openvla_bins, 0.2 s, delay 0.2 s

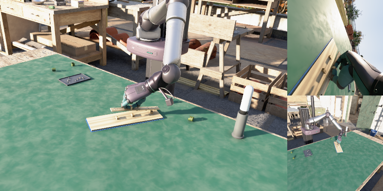R -59 51 1142, -32 54 78, -90 10 -43, 0, tips 18 35 107, 19 54 108, 6 44 69, -10 41 61, -22 41 55. Base. Camera 604, 5 -89 -44

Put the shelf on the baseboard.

128 128 128 127 128 128 1 128 128 128 128 128 128 128 128 128 128 128 128 128 128 128 128 128 128
